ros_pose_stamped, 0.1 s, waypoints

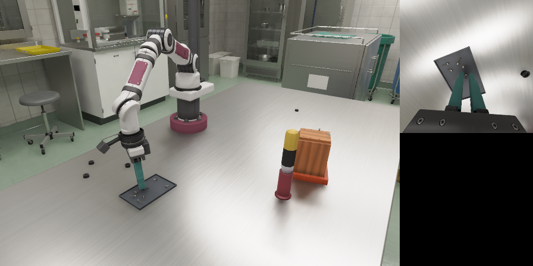R 187 -469 30, 3 6 -100, -87 50 1, 12. Camera 745 -935 530, -53 73 -43, 81 59 0
pose: {position: {x: 0.1866, y: -0.4693, z: 0.0303}, orientation: {x: -0.502, y: 0.864, z: 0.021, w: 0.029}}
gripper: {position: 0.0121}

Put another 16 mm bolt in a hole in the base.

pose: {position: {x: 0.1866, y: -0.4690, z: 0.0265}, orientation: {x: -0.501, y: 0.865, z: 0.019, w: 0.028}}
